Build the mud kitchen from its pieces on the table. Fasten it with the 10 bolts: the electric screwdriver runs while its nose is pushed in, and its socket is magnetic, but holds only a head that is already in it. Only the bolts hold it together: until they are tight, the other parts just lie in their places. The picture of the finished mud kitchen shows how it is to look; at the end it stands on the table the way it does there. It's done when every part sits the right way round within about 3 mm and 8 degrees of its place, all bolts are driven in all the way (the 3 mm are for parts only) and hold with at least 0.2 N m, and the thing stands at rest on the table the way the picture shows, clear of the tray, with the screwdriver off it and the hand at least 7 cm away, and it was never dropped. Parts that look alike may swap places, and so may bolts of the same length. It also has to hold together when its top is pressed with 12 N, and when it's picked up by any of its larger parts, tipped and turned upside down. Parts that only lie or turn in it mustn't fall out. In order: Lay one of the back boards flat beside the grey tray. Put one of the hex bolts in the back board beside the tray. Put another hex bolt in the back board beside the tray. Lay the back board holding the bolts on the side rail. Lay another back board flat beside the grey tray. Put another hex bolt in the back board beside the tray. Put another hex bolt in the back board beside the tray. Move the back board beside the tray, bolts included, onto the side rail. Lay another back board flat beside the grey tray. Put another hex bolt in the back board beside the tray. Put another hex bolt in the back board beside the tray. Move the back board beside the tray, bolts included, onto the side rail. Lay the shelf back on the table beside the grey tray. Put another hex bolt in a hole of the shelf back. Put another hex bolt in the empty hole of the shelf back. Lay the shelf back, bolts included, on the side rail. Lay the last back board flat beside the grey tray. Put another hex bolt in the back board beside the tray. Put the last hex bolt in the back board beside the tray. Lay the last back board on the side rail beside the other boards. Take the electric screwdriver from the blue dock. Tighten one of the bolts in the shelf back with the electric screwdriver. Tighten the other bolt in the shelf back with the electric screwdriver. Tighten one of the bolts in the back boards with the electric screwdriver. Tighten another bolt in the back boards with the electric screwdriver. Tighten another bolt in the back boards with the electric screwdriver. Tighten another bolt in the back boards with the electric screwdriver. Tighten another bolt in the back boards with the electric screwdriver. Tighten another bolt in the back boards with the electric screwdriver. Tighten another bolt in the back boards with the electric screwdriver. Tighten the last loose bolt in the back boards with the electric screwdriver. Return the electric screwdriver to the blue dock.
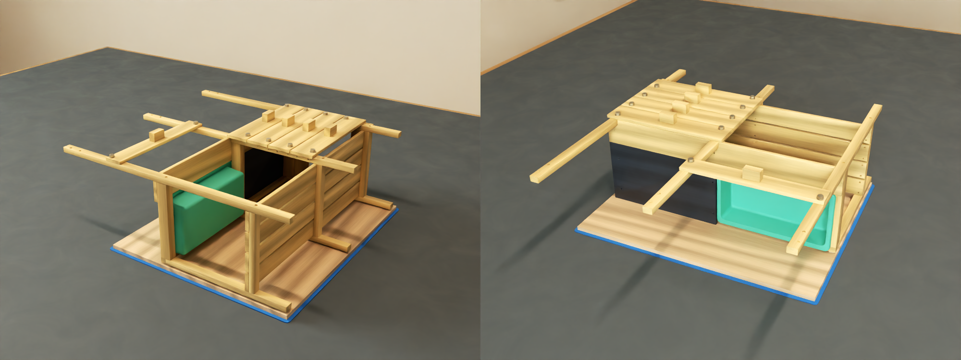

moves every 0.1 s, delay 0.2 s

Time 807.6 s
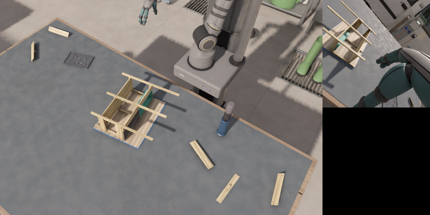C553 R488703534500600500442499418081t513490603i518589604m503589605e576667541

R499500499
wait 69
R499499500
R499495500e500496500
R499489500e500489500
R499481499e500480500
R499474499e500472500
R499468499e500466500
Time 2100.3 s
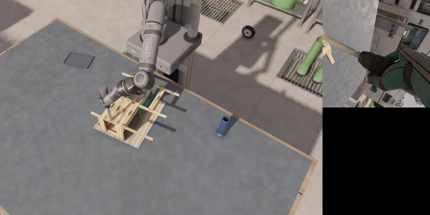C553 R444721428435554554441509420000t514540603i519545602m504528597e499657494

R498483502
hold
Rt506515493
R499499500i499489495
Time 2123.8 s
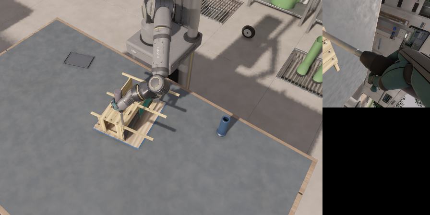C553 R458719422436553556441513420000t513540603i517546603m504528598e503663491

R500504500t503514494
hold
hold
hold
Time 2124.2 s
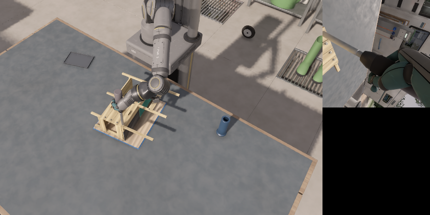C553 R458720422436553556441513420000t513540603i517546603m504528598e503663491

hold
hold
hold
Rt504516492i500487494
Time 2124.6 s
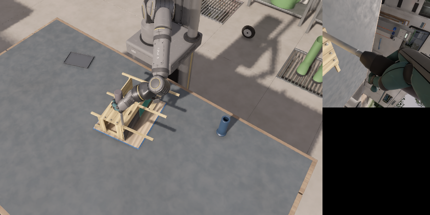C553 R458720422436553556441513420000t513540603i517546603m504528598e503663491

R499502501500500499500t506526485i500481490m501496497
R499503500499500498500t506526484i499481489
R499503500499500497500
R499503500498500497500i499481489
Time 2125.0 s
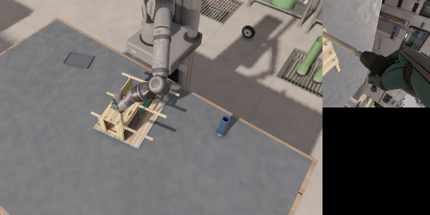C553 R458720422436553556441513420000t513541603i517546603m505528597e503663491

R499503501498500496500t507523486
R500503500498500496500
R500502500498500496500
R501502500498500496500i499482490
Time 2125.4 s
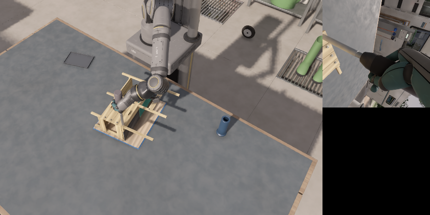C553 R458721422438556554441512420000t512543602i518545602m505527597e502662492

R501503500497500496500
R501503500497499496500t508524486
R501503500497499496500
R501502500498500495500
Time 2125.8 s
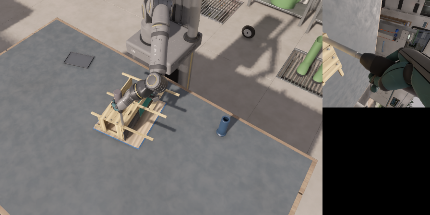C553 R458721422441561553442513420000t511542602i517545602m505527597e501660492

R501503499498500496500
hold
R501503499
R500503499t509525485
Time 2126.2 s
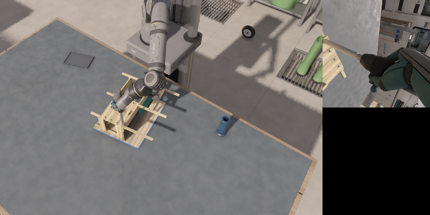C553 R458721422443564551442513419000t511541602i517545602m505527597e500659493

hold
hold
hold
R502503499
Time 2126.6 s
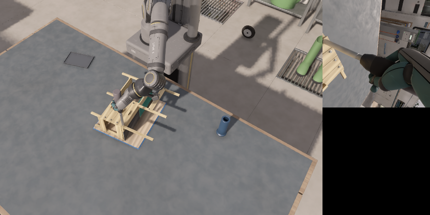C553 R458722422443565551443513419000t512541602i517545602m505527597e500659493

hold
R502503499
R502503499
hold
